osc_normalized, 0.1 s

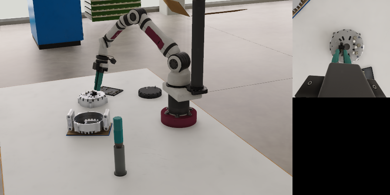R 296 -380 842, 27 13 -96, 34 -94 -3, 13. Camera 748 1583 1561, -32 -87 -36, -93 36 -2

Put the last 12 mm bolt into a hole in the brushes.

[0.002, -0.004, 0.004, 0.000, 0.000, 0.000, 0.67]
